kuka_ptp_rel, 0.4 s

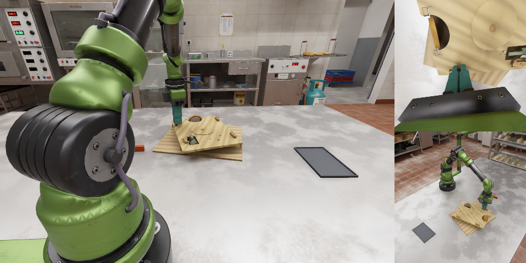R joints 24 41 23 88 -36 64 -120, 477 -65 57, 0 0 -100, -95 -31 0, 6. Camera -174 -122 314, 90 -2 -43, -3 -100 -1

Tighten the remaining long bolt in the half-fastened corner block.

PTP_REL {A1 -4.16, A2 -1.75, A3 -6.61, A4 1.33, A5 6.27, A6 -2.04, A7 29.72}
GRIP(7.0)
